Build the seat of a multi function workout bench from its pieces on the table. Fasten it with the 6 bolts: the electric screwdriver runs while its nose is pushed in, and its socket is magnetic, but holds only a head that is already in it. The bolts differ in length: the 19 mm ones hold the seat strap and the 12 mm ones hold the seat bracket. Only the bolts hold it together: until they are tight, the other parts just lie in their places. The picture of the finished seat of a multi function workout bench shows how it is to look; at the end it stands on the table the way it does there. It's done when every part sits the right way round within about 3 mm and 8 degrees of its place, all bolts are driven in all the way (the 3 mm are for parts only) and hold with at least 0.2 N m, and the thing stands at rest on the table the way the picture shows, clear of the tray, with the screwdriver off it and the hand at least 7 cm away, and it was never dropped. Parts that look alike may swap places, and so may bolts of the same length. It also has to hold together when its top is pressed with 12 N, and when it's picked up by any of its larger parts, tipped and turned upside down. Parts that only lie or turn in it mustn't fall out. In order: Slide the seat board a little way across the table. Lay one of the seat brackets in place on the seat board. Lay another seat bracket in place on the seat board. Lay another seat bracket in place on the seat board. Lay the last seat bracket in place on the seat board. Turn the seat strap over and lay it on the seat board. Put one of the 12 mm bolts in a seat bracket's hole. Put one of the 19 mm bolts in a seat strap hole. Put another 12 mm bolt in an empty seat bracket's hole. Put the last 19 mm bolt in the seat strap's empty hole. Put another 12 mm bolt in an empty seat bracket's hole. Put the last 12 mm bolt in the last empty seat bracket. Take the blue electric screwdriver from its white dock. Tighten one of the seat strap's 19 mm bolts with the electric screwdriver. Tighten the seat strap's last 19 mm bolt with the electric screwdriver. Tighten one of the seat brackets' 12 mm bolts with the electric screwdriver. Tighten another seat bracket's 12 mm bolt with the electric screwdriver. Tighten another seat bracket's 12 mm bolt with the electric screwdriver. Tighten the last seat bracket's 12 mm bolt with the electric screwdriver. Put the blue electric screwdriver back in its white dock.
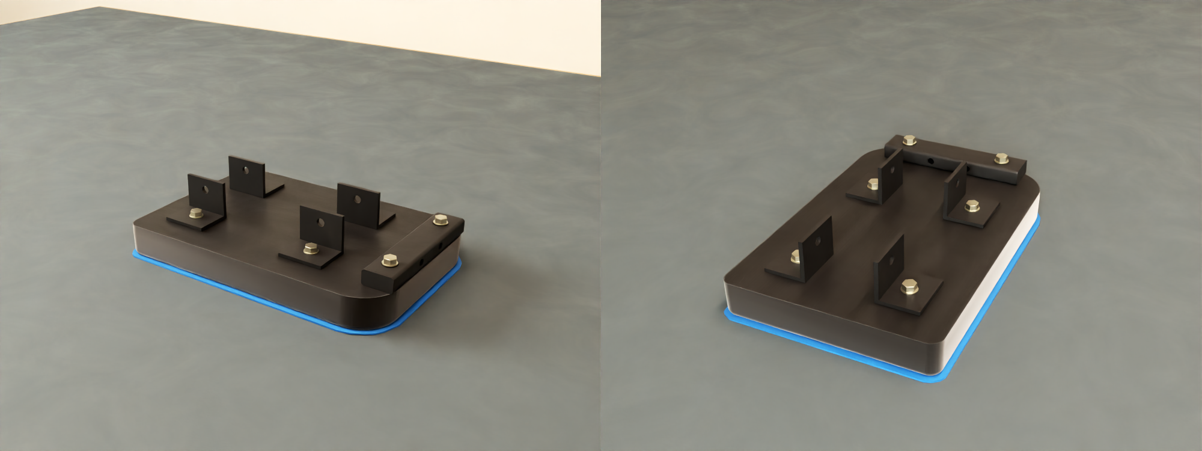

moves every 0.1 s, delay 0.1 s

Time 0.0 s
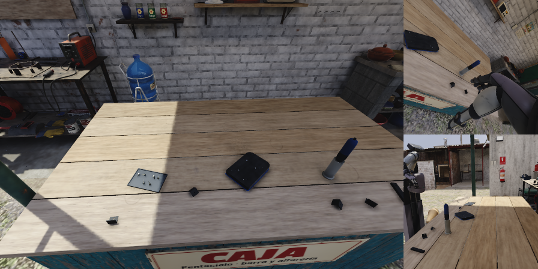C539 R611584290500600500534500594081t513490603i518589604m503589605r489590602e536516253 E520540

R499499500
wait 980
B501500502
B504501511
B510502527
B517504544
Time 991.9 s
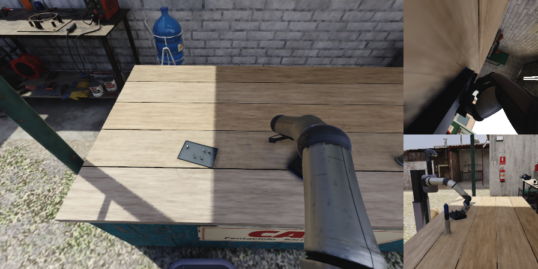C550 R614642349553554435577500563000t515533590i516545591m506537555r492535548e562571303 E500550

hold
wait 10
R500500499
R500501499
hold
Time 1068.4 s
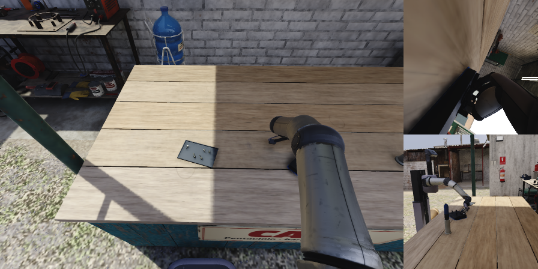C550 R614646344554553434577500563000t515534590i516545591m506537555r492535548e560575299 E500550

hold
hold
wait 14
Ri500497498
hold
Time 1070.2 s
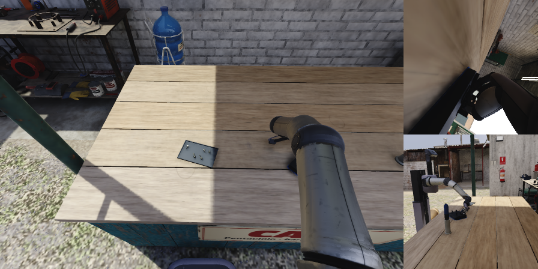C550 R614646344554553434577500563000t515534590i516545591m506537555r492535548e560575299 E500550

hold
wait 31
Rt501503499i501498499
R499500500501500501500t500502499i500498499m500500501r500500501
hold
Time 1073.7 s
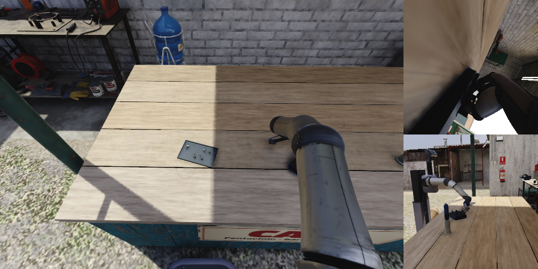C550 R614646344554553434577500563000t515534590i516545591m506537555r492535548e560575299 E500550

R499500500502500501500m499500502r500500502
R498499500i500499499
Rt501501500m500500501
R498499501501500501500i500499500
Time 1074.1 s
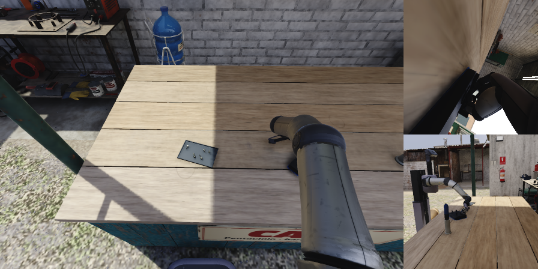C550 R614646344553554435577499563000t515534590i516546591m505537556r492535550e560575299 E500550

Rt500499500i500501500m501500499r500500499
Rt500498500i500502500
Rt500496500i500503500m500500499
Rt500495500i499504500
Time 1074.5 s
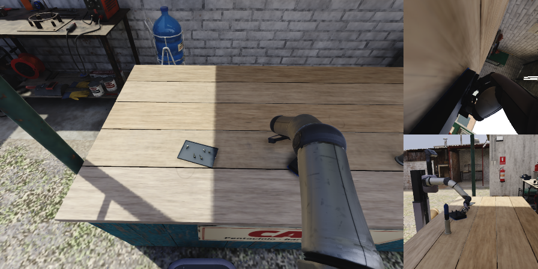C550 R614647344553555435577500563000t515533590i516546591m506537556r492535550e560574299 E500550

Rt500491500i499508500m499500503r500499502
Rt500491500i499508500m500500505r500499504
Rt500492501i499504501m500500505r500499504
Rr500500503
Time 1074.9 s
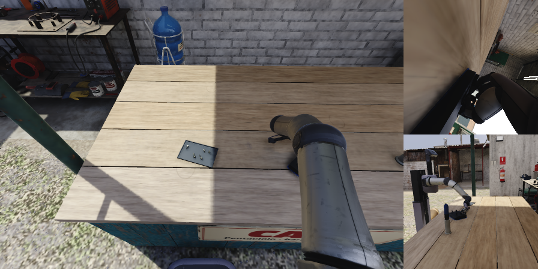C550 R614647344553555436577500563008t514525590i515554591m505537558r492534551e560574299 E500550

R499498499t500500501m500500502r500500502
R498493500503500502500
R497488502506500505500t501502500r500500501
R497482503510500508500e513470493
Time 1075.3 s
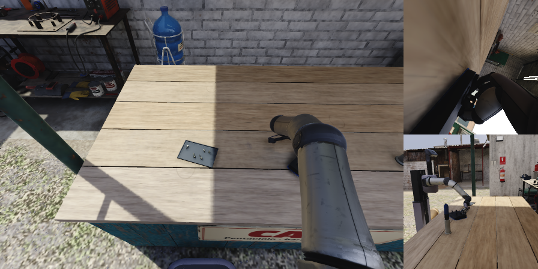C550 R614646345552557436577500563011t514522591i514555592m506537562r492534555e560572299 E500550

R498481502512501510500
R499485501510501508500
Rt500501500
hold
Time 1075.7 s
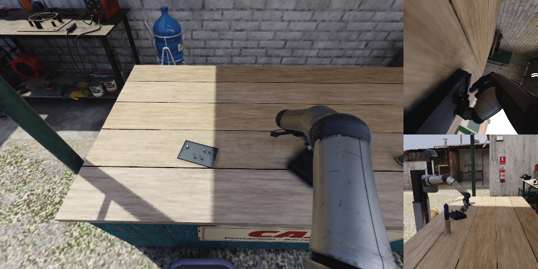C550 R613637350546568443578500563010t515523591i514555592m506537562r492534555e564560301 E500550

hold
R499499499
hold
hold
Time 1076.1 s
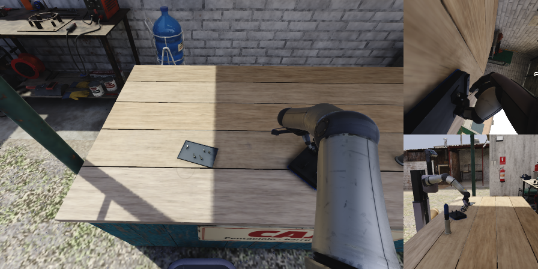C550 R613637350545569444578500563009t515524591i514555592m506537562r492534555e564559301 E500550

hold
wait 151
R492499499501500501500
R481499499503501502500
R465500498506502504500
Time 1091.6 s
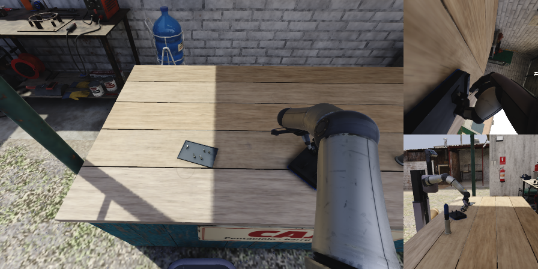C550 R611637350545570444578500563009t515524591i514555592m506537562r492534555e564558301 E500550

R450499497508503506500
R440500496510504507500e485479499
R434502495511505508500
R433504494511505508500
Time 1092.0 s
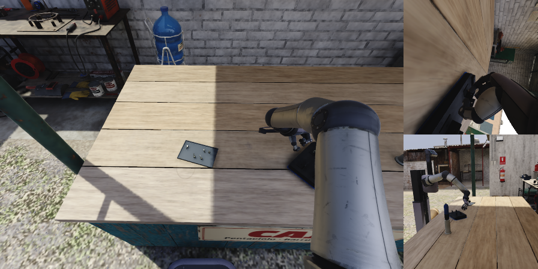C550 R596638350539577450580499560009t515524591i514555592m506537562r492534555e560553301 E500550

R433504493511505508500
R435503494511505508500e481486499
R436503494511505508500
R437503494511505508500
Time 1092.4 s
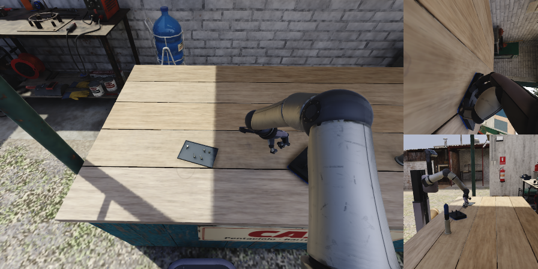C550 R574640348529586458583499556009t515524591i514555592m506537562r492534555e553548301 E500550

R436503494511504508500e478492500
R435503494512504507500
R435503494512504507500
R434504493512505507500e473497500
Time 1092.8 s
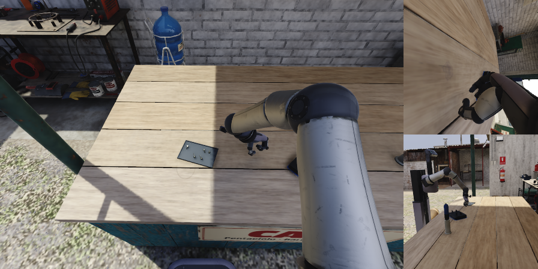C550 R550642347518594471586499551009t515524591i514555592m506537562r492534555e544545301 E500550

R434504493512505507500
R433504492512505507500
R434503493512504507500
R436503494511504506500e468504498
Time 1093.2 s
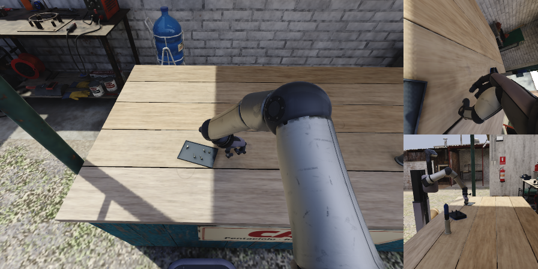C550 R528644345510598483589499546009t515524591i514555592m506537562r492534555e533544300 E500550

R439502495511504506500
R446502495509504505500
R456501496508503504500
R467500497506502503500
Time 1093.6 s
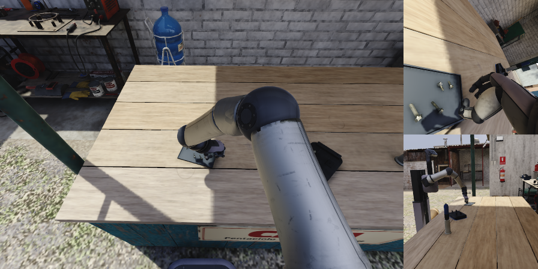C550 R511645344504600493591499543009t515524591i514555592m506537562r492534555e526546300 E500550

R477500497505501502500
R483500498503501502500
R488500498502501501500e496503499
R491500499502501501500
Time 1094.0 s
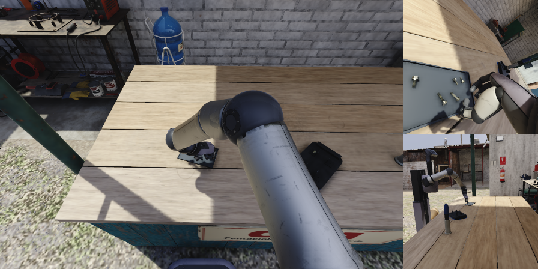C550 R503645344501600498591500541009t515524591i514555592m506537562r492534555e520547298 E500550

R493500499e502504502
R495500499
hold
hold
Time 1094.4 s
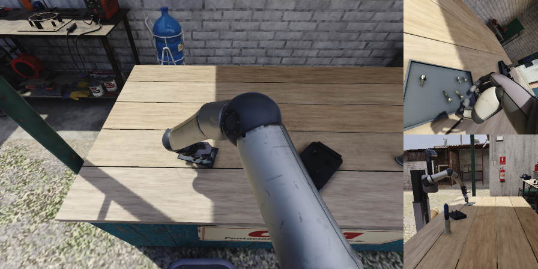C550 R501645343501600500591500540009t515524591i514555592m506537562r492534555e520548299 E500550

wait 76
R499504502
R498508504
R498511505500499500500
R498511503
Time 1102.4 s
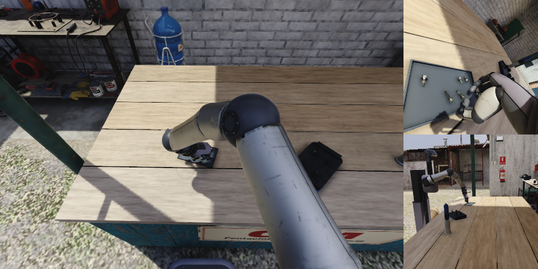C550 R501647344501600500592500540009t515524591i514555592m506537562r492534555e519550300 E500550

R499510502e502510504
R499509500
R500506500
hold
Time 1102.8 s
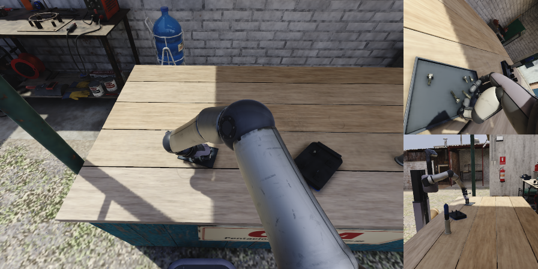C550 R500650345501600500591500541009t515524591i514555592m506537562r492534555e519553301 E500550

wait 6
Rt499500499
Ri500501500
hold
R499502499
R499503500t500501500i500500501
Rt500502500i500498500
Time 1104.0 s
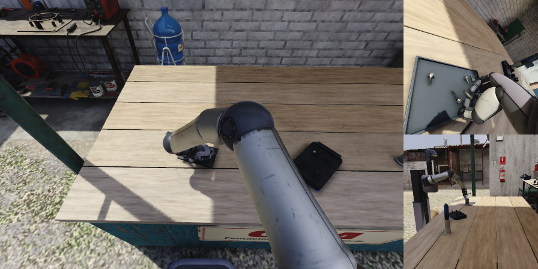C550 R500651345501600500591499541009t514524590i515555591m506537562r492534555e519554301 E500550

Rt501505499i501495499m500500498r500500498
Rt501506498i501494498m500500497
R500502499r500500498
Rt500503499m500500497r500500498
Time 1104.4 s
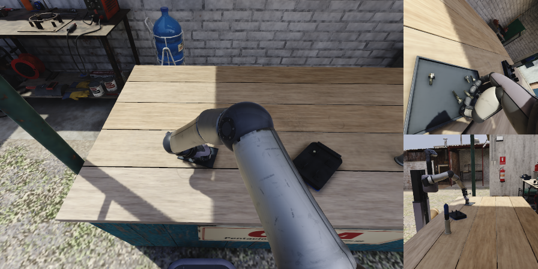C550 R500651346501600500591500541002t515529588i516550589m506537560r492534553e519554301 E500550

Rt500502500i500498500r500500498
Rt500502500i500498501m500500497r500500498
Rt500502500i500497501r500500498
Rt500503500m500500497r500500498
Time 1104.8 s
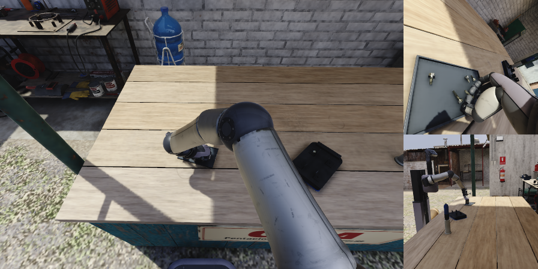C550 R500651345501600500591499541000t515532588i516547589m506537556r492534551e519554301 E500550

Rt500503500i500497500r500500498
Rt500503499m500500498r500500498
Rt501503499i501497500m500501498r500501498
Rt501504499
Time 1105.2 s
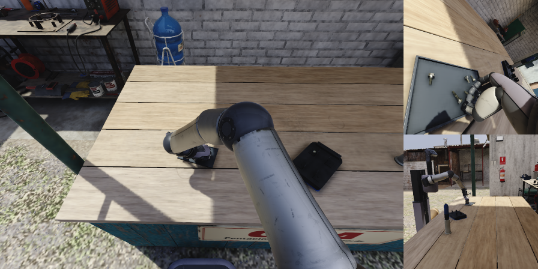C550 R500651345501600500591499541000t515533588i516546589m506537554r492534549e519554301 E500550

hold
Rt500503500i500497500r500501499
Rt500501500i499498500m500500501r500501500
Rm500500502r500500501
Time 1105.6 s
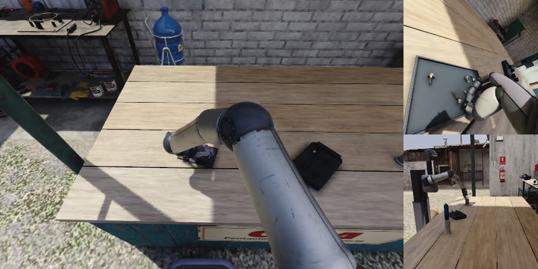C550 R500651346501600500591499541000t515534589i516545590m506538553r492536547e519554301 E500550

Rm500499503r500499502
Ri500499500
hold
Rr500500501
Rt500502499i500498500m500500501
hold
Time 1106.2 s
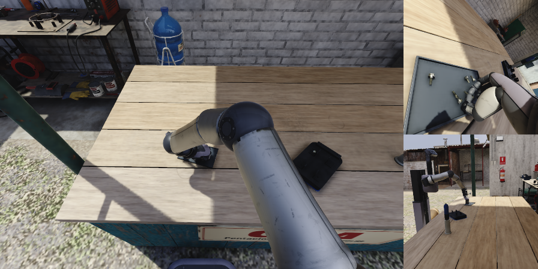C550 R500651346501600500591499541000t515533589i516545590m506537556r492535550e519554301 E500550

hold
R499500499
R499498499
R499494499i500499500m500501499r500500499e504497500
R499490499
R500486500
R501484500i500498499
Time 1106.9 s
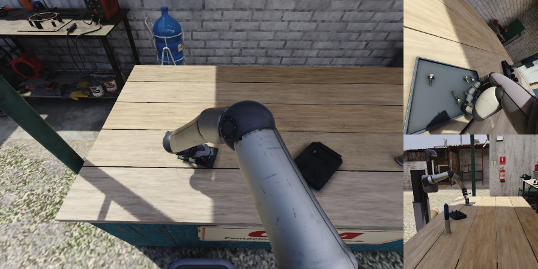C550 R500649345501600500591500541000t515533589i516546591m506537555r492535549e520552300 E500550

R501487500
R500492499
hold
hold
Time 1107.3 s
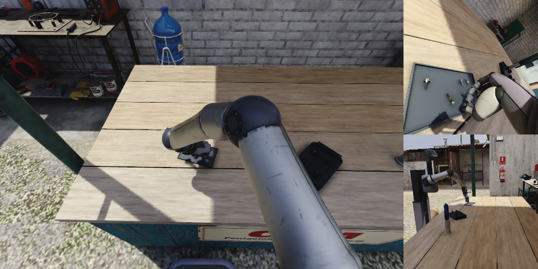C550 R500645345501600500591500541000t515533589i516546591m506538555r492535549e521550300 E500550

hold
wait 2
Rt500502500
hold
hold
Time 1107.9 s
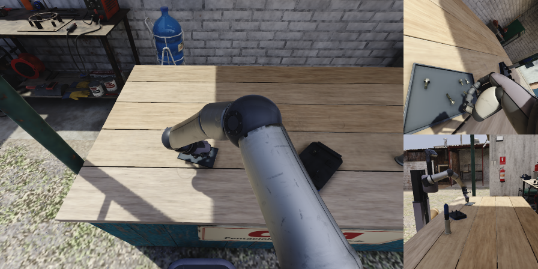C550 R500645345501600500591500541000t515534589i516546591m506538555r492535549e521550300 E500550

hold
Ri501497499
hold
Rt501502499
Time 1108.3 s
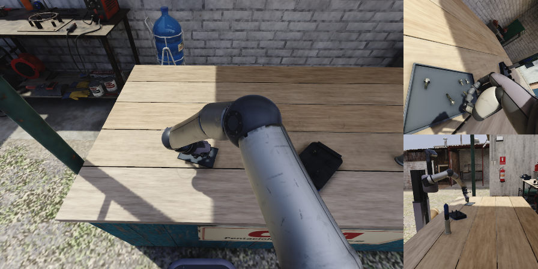C550 R500645345501600500591500541000t515534590i516546591m506538555r492535549e521550300 E500550

hold
Ri500497498
hold
hold
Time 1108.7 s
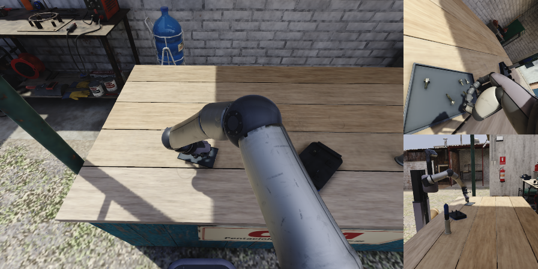C550 R500645345501600500591500541000t515534590i516545591m506538555r492535549e521550300 E500550

hold
hold
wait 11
Rt500502499
hold
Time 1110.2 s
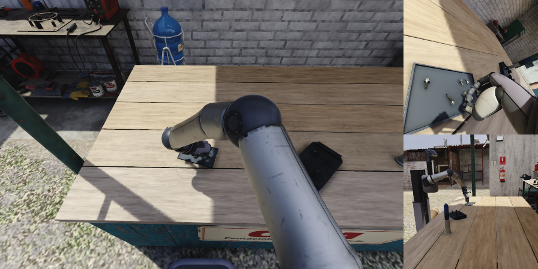C550 R500645345501600500591500541000t515533590i516545591m506538555r492535549e521550300 E500550

hold
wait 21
R504499500t500502500
R515498501498498500500
R529497503496495499500
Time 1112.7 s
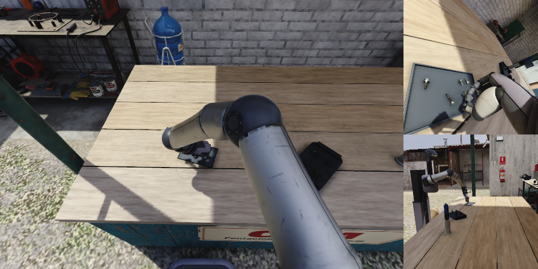C550 R502645345501600499591500542000t515533590i516545591m506538555r492535549e522550300 E500550

R544497505494492497500t500502499e529490503
R554498505493490496500
R559498505492489495500
R561497504492489495500e536489499
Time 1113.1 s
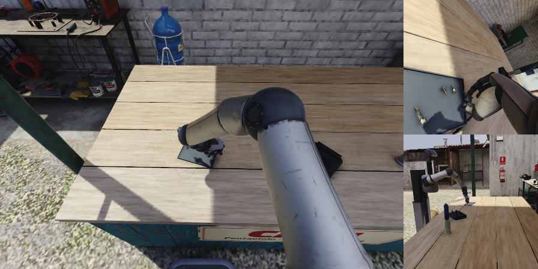C550 R518644347505600492586500550000t515533590i516545591m506538555r492535549e531546301 E500550

R561495505492489495500
R561493506492489494500
R562492506493489494500e535491495
R562491505493488494500
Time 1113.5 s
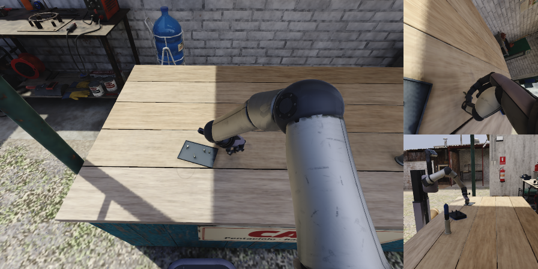C550 R538643349512598484579500561000t515533590i516545591m506538555r492535549e543543300 E500550

R564493505493489494500
R564494505493489493500
R564494506493489493500e530498493
R562493506494488492500
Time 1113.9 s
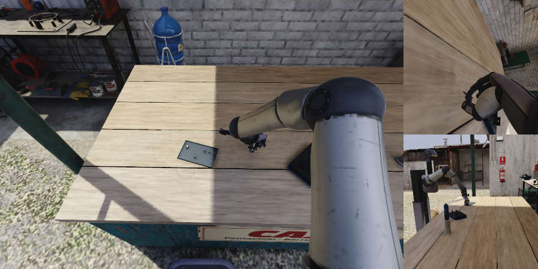C550 R559641351522595478571500571000t515533590i516545591m506538555r492535549e553541298 E500550

R560492507494488492500
R558493507494489492500e525502493
R557494506494489492500
R557495505494489492500
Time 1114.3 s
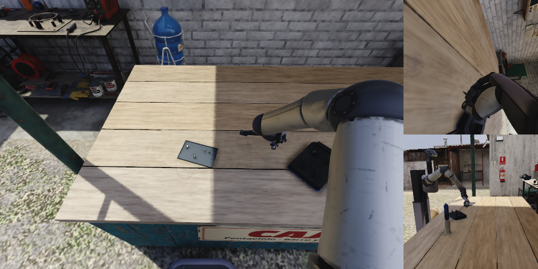C550 R580638353533591475561500579000t515533590i516545591m506538555r492535549e561541296 E500550

R559496504495489492500
R561495505495489492500
R561495506496489492500e522509494
R559495506496489492500
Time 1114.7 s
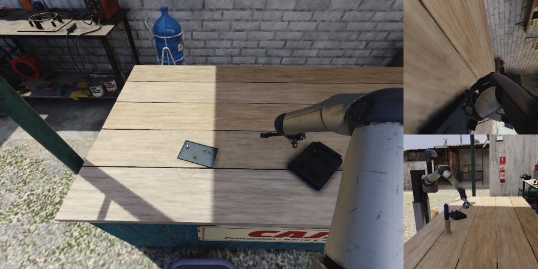C550 R600637355544586474550500586000t515533590i516545591m506538555r492535549e568544294 E500550

R553495506497490492500
R545495505497491493500
R536495504498493494500
R527496503498494495500
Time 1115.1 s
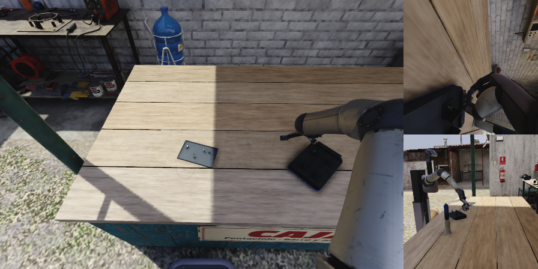C550 R616636357553582476541500591000t515533590i516545591m506538555r492535549e573547293 E500550

R520497501499496496500
R514498499499497497500
R510498499
R508498499500498499500
